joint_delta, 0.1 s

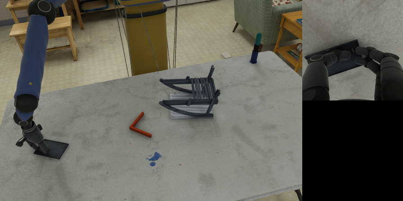R joints 74 39 -126 34 -59 25 -127, 799 -742 13, -15 -7 -99, -73 -67 16, 10, tips 0 -16 157, 15 17 159, -15 17 159. Torso joints 896. Base. Camera 1745 -294 1038, -74 11 -66, 21 98 -7

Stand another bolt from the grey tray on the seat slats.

R495498500494505501500494t500504498i500497499m500497499 B500500500
